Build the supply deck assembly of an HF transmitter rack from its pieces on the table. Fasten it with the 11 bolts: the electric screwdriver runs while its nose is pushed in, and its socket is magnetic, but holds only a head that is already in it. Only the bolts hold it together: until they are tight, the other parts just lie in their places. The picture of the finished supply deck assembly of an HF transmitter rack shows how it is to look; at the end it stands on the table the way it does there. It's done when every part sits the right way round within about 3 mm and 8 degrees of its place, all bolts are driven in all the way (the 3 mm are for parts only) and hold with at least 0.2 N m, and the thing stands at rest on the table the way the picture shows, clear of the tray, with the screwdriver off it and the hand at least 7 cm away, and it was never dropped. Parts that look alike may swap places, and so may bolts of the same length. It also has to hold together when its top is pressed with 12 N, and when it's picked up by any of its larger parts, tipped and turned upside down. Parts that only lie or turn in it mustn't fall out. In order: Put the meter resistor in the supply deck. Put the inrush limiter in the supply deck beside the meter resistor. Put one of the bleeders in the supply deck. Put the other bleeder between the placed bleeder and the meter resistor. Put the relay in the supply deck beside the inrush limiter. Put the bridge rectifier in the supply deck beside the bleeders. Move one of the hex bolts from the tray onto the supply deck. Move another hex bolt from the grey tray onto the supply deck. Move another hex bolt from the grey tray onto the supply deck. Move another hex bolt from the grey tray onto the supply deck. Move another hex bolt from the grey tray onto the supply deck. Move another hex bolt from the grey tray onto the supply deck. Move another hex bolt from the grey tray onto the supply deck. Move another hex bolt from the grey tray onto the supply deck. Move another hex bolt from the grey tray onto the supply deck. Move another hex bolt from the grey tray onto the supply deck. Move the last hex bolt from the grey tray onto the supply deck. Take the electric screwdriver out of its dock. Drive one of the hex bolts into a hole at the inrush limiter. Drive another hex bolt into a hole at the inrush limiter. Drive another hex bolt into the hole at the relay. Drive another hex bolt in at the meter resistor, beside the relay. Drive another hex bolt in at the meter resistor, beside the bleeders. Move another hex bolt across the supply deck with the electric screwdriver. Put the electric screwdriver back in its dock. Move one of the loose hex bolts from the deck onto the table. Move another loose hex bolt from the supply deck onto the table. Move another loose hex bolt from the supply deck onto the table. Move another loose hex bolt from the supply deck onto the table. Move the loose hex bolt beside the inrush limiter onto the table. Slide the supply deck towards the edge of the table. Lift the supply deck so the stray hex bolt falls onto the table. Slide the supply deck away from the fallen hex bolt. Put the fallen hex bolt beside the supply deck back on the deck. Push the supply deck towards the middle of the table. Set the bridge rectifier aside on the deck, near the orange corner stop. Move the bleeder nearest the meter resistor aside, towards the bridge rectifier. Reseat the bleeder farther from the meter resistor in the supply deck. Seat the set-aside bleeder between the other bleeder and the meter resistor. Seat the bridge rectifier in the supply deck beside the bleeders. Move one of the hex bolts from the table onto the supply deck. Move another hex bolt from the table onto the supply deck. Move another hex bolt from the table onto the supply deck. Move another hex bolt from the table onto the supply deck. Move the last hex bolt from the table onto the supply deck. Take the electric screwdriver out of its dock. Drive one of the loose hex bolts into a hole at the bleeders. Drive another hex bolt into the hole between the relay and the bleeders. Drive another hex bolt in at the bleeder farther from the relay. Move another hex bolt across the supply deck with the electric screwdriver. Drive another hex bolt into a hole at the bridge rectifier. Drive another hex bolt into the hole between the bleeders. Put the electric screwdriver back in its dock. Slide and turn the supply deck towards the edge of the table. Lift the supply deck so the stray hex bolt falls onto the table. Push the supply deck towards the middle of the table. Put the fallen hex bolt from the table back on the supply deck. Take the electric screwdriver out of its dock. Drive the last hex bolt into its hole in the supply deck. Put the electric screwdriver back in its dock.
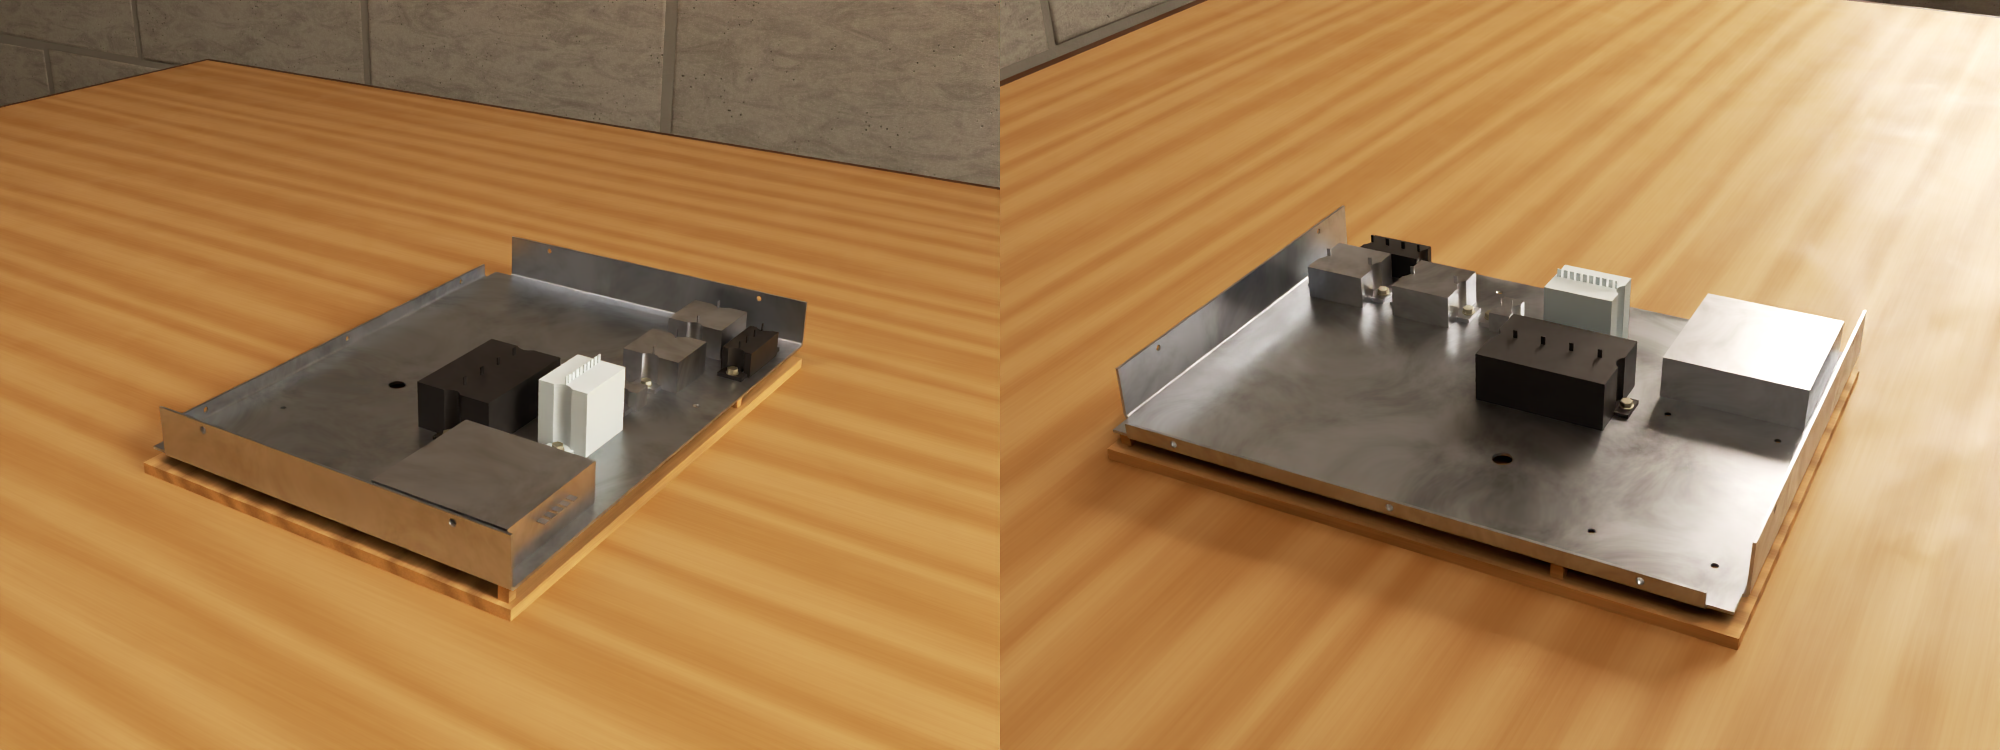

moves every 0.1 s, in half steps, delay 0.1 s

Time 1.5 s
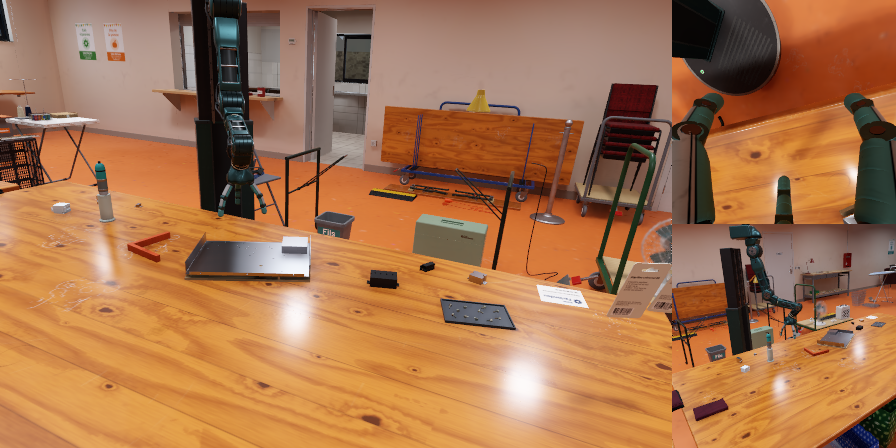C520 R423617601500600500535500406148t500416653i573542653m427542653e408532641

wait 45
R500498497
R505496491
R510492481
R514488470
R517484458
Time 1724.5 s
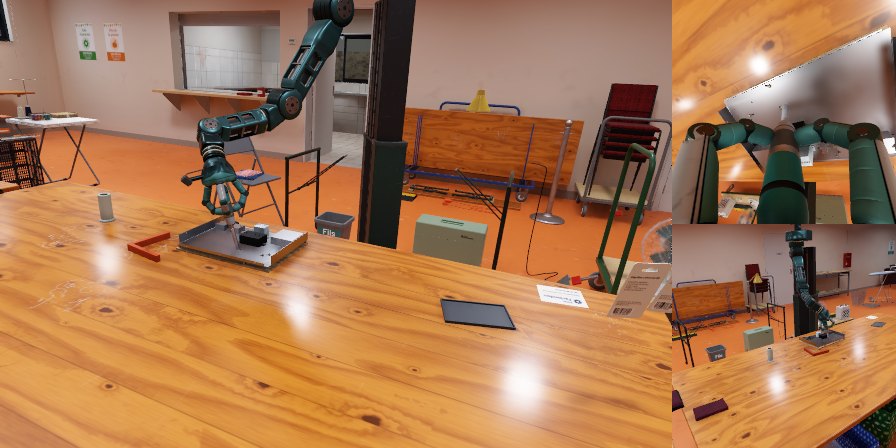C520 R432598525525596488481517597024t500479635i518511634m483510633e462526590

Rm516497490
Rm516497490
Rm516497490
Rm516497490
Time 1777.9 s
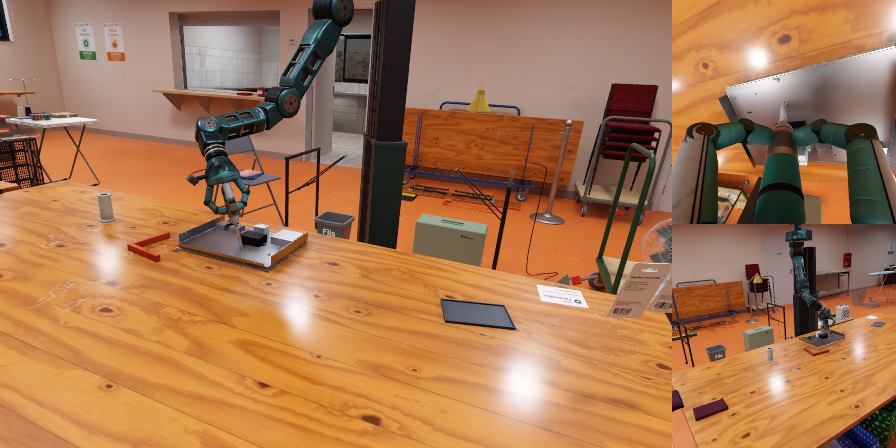C520 R434597525525596490465518592024t500479635i516509634m482511634e461525588

R493498501i491502497m519485478
R491496502i491502497m519485478
R493496504i491503497m519485478
R490498503i491503498m519485479
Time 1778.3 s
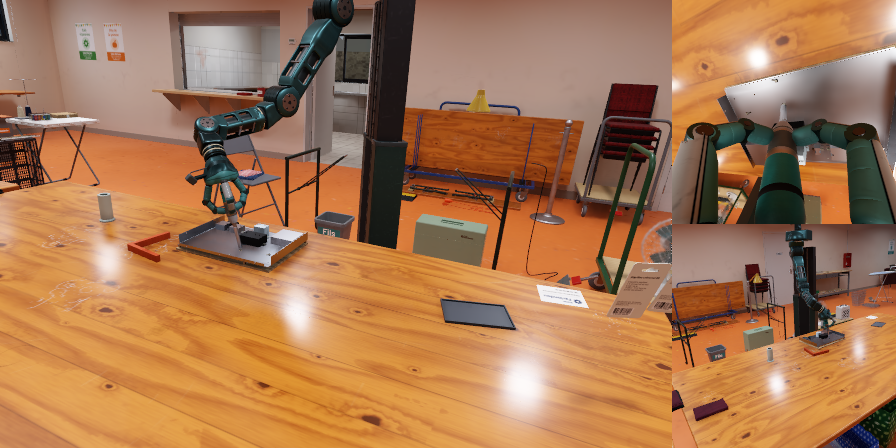C520 R433596525525596490465518592024t500479635i516509634m482511634e460524588

R491502502i491503498m518485479
R493504504i491503498m518485479
R495504504i491503497m519484478
Ri491503497m519484478
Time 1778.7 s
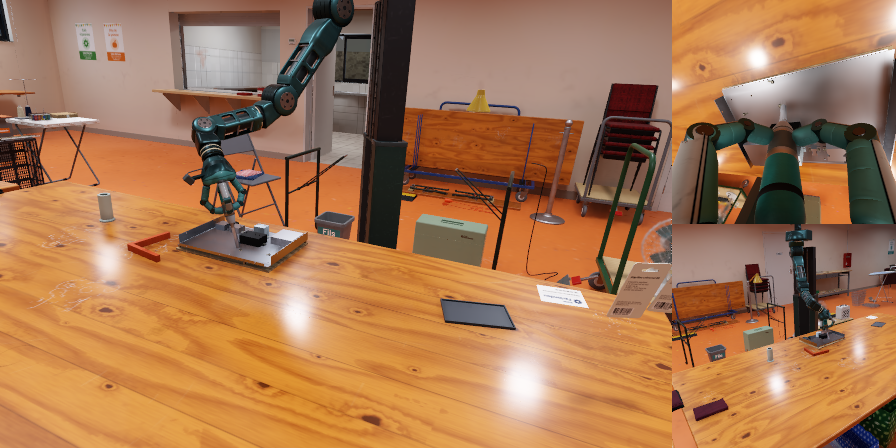C520 R431597526525596490465518592024t500479635i516510634m482511634e458523587

R498500501i491503497m518484478
R498498501i491503497m518485479
Ri491503498m518485479
Ri491503498m518484479
Ri491503497m518484478
Ri491503497m518484478
Ri491503498m518484479
R501500502i491503498m518484479
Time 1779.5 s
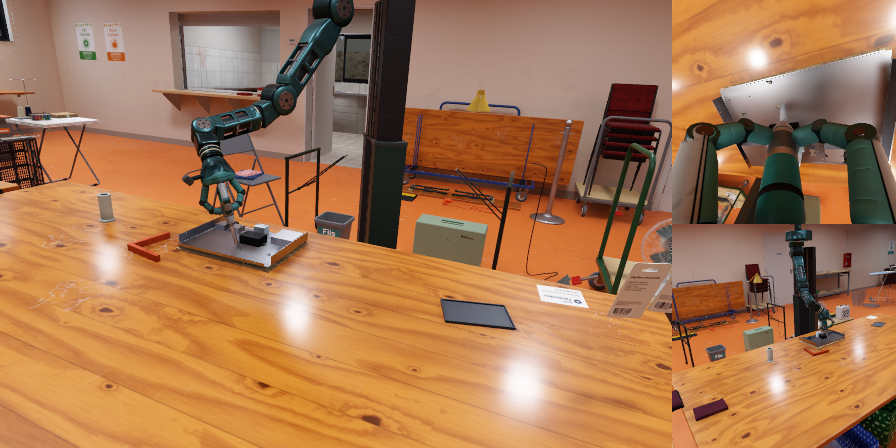C520 R431597526525596490465518592024t500479635i516510634m482511634e458523587

R501502502i491503498m518484479
R500502500i491503497m518484478
R499502498i491503497m518484478
Ri491503498m518484479
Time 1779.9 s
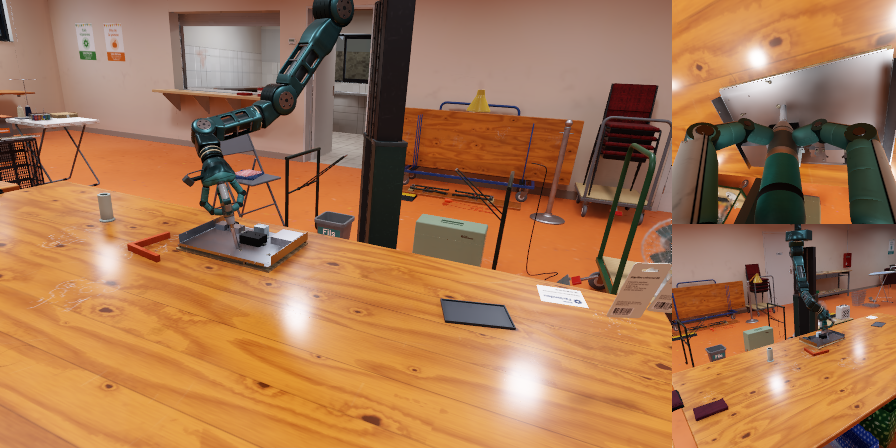C520 R431598526525596490465518592024t500479635i516510634m482511634e458523587

Ri491503498m517484480
Ri491503498m517484480
Ri491503498m518484479
Ri491503498m518484479
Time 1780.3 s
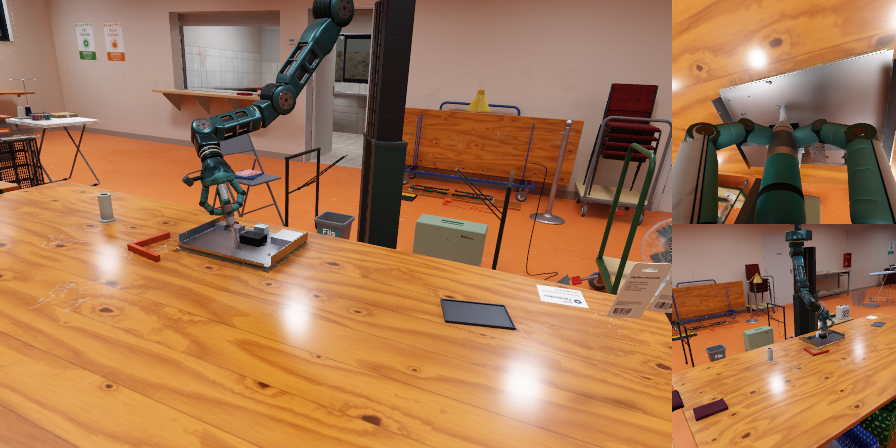C520 R431598526525596490465518592024t500479635i516510634m482511634e457522587

Ri491503497m518484479
Ri491503497m517484479
Ri491503497m517484479
Ri491504498m518484479
